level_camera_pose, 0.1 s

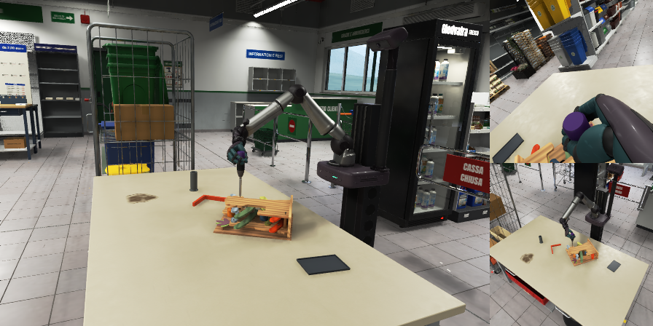R 7 317 1452, 53 50 -69, -80 2 -61, 0, tips 17 42 122, 23 54 123, 6 55 123, -10 44 56, -22 42 51. Base. Camera 573, 1 22 98, 100 -3 0
R502579613553550431420502439000t500500500i500500500m500500500r500500500l500500500 B500500500

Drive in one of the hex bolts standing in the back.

R502580613553549431420502440000t501516493i498492497m499493496l501499500
